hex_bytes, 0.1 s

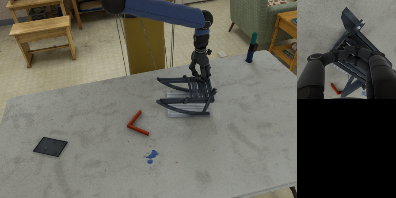R 223 903 1173, 1 100 1, 57 1 -82, 0, tips 0 -6 157, 15 4 159, -15 6 160. Base. Camera 1038, -5 66 75, 100 7 0

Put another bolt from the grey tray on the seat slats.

7FA80C8077E580A800FFF800800800800800800800800800800800800
